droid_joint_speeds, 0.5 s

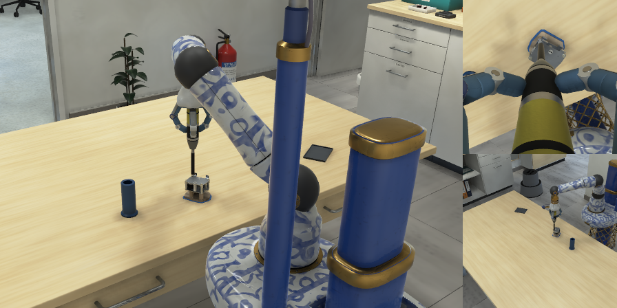R joints -36 43 -69 88 41 77 115, 544 -60 197, 0 0 -100, -89 -47 0, 29, tips 0 -22 132, 23 10 132, -16 11 132. Torso joints 456. Base. Camera -744 821 884, 70 -56 -43, -61 -79 3

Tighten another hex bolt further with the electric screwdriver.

[0.01, -0.02, 0.04, 0.02, -0.02, -0.03, -0.20, 0.90, 0.000, 0.000, 0.000, 0.000, 0.000, 0.000, 0.000, 0.000, 0.000, -0.001, 0.000, 0.000, 0.000]
